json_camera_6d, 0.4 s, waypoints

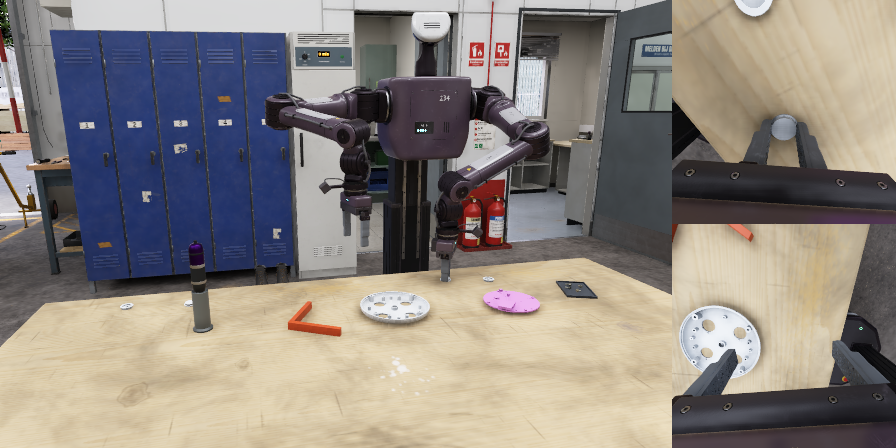R 54 36 1290, 2 97 24, -36 -22 91, 110. L 336 158 1420, 2 97 25, -36 24 -90, 28. Base. Camera 1273, -2 -97 -24
{"right": {"position": [0.054, 0.036, 1.290], "rotation": [-0.932, 0.100, -0.347, -0.361, -0.216, 0.907], "gripper": 0.110}, "left": {"position": [0.336, 0.158, 1.420], "rotation": [0.933, 0.074, -0.353, -0.360, 0.237, -0.903], "gripper": 0.028}, "base": [0.000, 0.000, 0.000]}

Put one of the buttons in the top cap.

{"right": {"position": [0.085, 0.032, 1.288], "rotation": [-0.938, 0.267, -0.223, -0.287, -0.235, 0.928], "gripper": 0.096}, "left": {"position": [0.336, 0.135, 1.413], "rotation": [0.930, 0.099, -0.355, -0.368, 0.214, -0.905], "gripper": 0.024}, "base": [0.000, 0.000, 0.000]}
